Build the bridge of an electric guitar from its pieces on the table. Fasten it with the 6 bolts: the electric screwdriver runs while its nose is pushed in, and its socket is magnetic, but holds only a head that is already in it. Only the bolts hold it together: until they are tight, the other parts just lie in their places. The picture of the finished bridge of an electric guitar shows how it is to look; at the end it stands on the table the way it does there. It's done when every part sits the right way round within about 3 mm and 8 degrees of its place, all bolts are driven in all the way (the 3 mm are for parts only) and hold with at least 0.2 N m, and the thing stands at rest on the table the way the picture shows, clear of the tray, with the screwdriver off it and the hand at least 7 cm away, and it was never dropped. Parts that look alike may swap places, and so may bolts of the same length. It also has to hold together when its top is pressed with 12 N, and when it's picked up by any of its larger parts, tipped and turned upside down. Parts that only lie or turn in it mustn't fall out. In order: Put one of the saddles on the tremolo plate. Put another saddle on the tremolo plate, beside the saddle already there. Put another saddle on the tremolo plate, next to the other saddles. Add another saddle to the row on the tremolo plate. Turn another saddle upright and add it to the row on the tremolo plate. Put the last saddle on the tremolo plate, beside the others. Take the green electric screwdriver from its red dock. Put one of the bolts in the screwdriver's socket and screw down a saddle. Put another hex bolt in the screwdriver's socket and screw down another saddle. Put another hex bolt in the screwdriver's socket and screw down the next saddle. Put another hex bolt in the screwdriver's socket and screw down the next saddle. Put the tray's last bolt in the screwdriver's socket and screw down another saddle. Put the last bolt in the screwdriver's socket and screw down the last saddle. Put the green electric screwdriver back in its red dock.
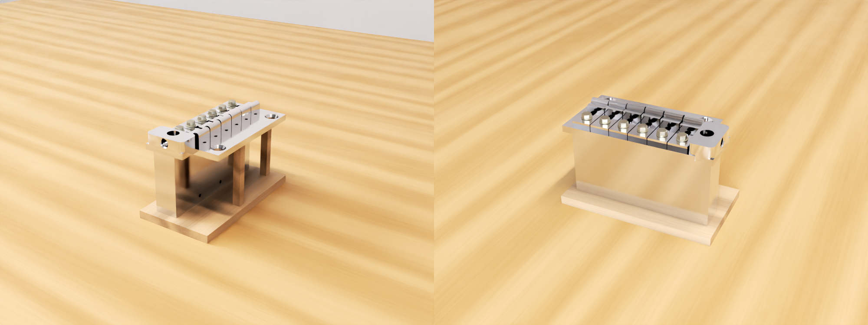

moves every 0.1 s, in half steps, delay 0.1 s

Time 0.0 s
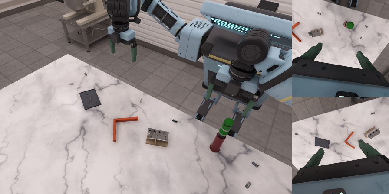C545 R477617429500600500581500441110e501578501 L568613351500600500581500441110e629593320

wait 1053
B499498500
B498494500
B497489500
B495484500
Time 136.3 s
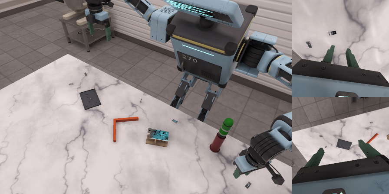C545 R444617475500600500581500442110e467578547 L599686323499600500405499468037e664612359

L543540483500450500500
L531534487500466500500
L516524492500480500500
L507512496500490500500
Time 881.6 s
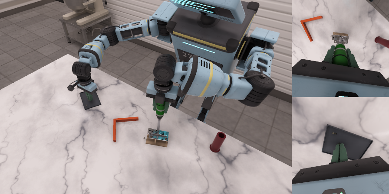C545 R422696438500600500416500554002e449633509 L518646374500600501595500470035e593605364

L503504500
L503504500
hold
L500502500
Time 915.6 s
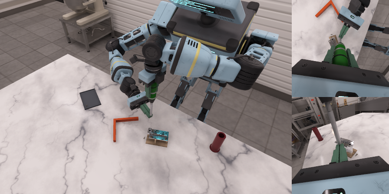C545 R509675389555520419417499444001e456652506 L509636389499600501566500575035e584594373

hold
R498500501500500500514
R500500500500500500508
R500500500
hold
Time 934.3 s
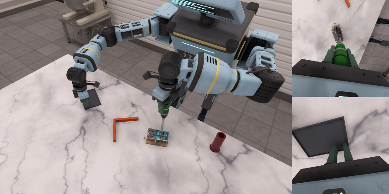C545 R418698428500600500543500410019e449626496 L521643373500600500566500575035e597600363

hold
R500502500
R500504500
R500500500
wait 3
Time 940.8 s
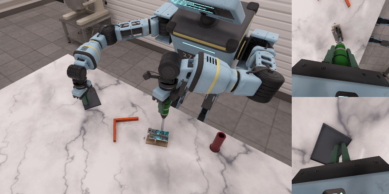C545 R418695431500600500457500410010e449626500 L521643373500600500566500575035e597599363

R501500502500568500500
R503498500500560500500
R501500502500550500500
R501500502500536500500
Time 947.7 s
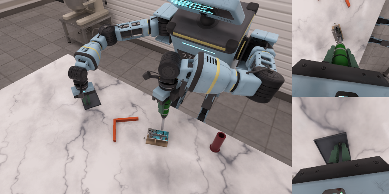C545 R419698432500600500409500458011e449627501 L521643373500600500566500575035e597600363

hold
hold
hold
R500496500
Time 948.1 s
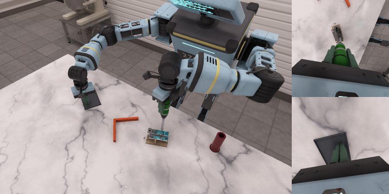C545 R418698432500600500409500458002e449627501 L521643373500600500566500575035e597600363

R500490500
R500486500
R500488500
R502490499
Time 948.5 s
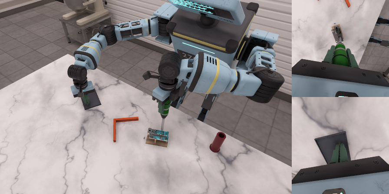C545 R418696432500600500409500458002e448626501 L521643373500600500566500575035e597600363

R503492500
hold
hold
hold
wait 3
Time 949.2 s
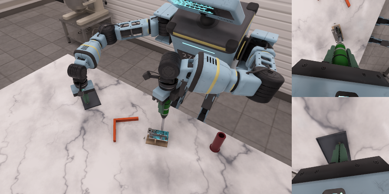C545 R419695432500600500409500458002e448626502 L521643373500600500566500575035e597600363

hold
hold
hold
hold
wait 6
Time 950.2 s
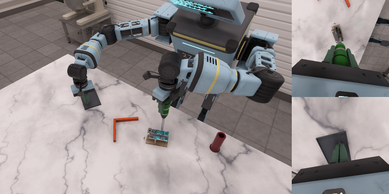C545 R419695432500600500409500458002e448626502 L521643373500600500566500575035e597600363

hold
hold
hold
hold
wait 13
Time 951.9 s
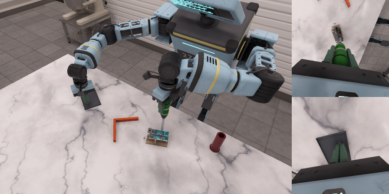C545 R419695432500600500409500458002e448626502 L521643373500600500566500575035e597600363

hold
hold
hold
hold
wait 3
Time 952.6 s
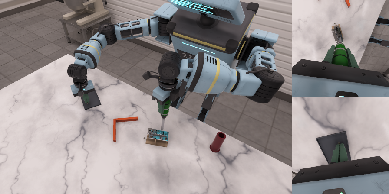C545 R419695432500600500409500458002e448626502 L521643373500600500566500575035e597600363

hold
hold
hold
hold
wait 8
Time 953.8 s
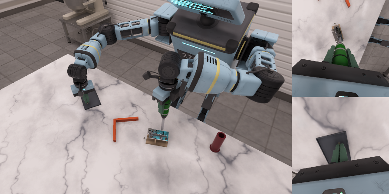C545 R419695432500600500409500458002e448626502 L521643373500600500566500575035e597600363

hold
hold
hold
hold
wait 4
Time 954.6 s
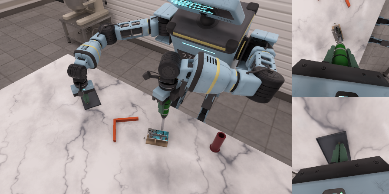C545 R419695432500600500409500458002e448626502 L521643373500600500566500575035e597600363

hold
hold
hold
hold
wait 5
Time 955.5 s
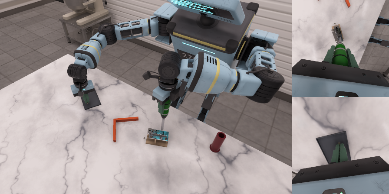C545 R419695432500600500409500458002e448626502 L521643373500600500566500575035e597600363

L497502503
L495504504
L495506504
L497504503
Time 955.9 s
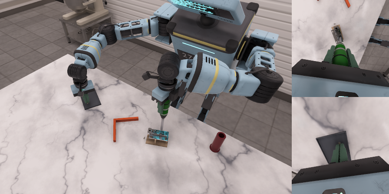C545 R419695432500600500409500458002e448626502 L521644374500600500566500575035e597600363

L498504501
L500504500
L500504500
L500502500
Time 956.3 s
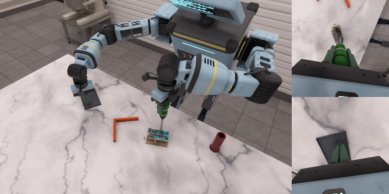C545 R419695432500600500409500458002e448626502 L520645374500600500566500575035e596601363

L500502500
L501502502
L501502502
L500502500
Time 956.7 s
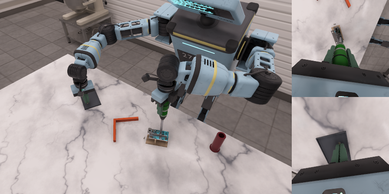C545 R419695432500600500409500458002e448626502 L521646374500600500566500575035e597601363

L500504500
hold
L501502502
L501502502
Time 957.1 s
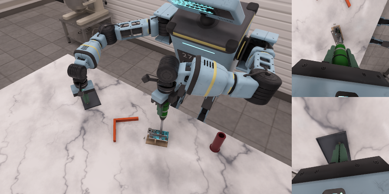C545 R419695432500600500409500458002e448626502 L521647374500600500566500575035e597602363

L500502500
L500498500
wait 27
L499498498
hold
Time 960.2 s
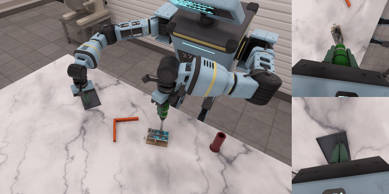C545 R419695432500600500409500458002e448626502 L521648374500600500566500575035e597602363

L500500500
L499500498
hold
L497498497
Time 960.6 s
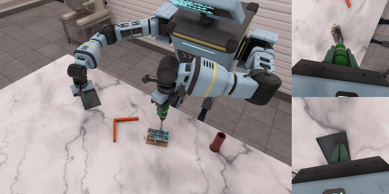C545 R419695432500600500409500458002e448626502 L520648374500600501566500575035e597602363

hold
hold
hold
hold
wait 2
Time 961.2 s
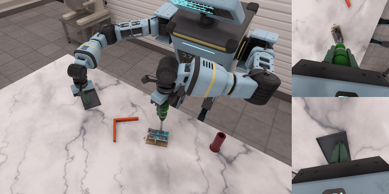C545 R419695432500600500409500458002e448626502 L520648373500600501566499575035e596602363

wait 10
L500500500
L500506500
L500512500
L499516498
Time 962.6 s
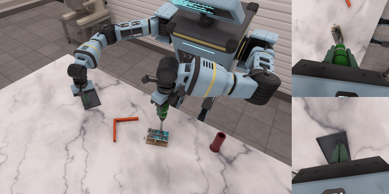C545 R419695432500600500409500458002e448626502 L520648374500600501566499575035e596602363

hold
L499512498
hold
L499514498
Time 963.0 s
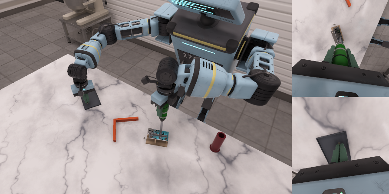C545 R419695432500600500409500458002e448626502 L520649374500600501566499575035e596603363

hold
L499512498
hold
hold
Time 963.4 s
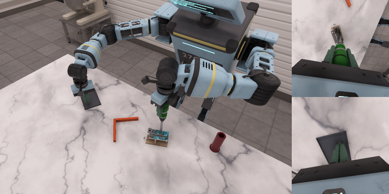C545 R419695432500600500409500458002e448626502 L520649374500600501566499575035e596603363

hold
L500510497
hold
hold
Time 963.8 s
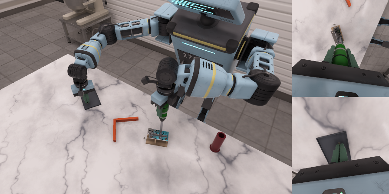C545 R419695432500600500409500458002e448626502 L520649374500600501566499575035e596603363

L499510498
L499510498497500500500
hold
hold
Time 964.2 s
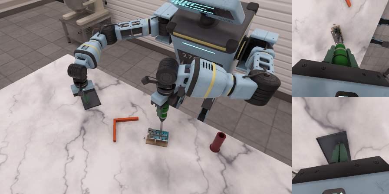C545 R419695432500600500409500458002e448626502 L520649374500600501566499575035e596603363

L500512497
hold
L500510497
hold
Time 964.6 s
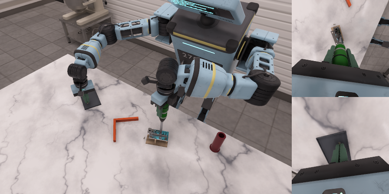C545 R419695432500600500409500458002e448626502 L520649374500600501566499575035e596603363

hold
L499510498
L499512498
hold
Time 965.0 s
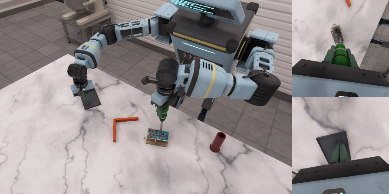C545 R419695432500600500409500458002e448626502 L520649374500600501566499575035e596603363

L500510497
hold
hold
L500512497
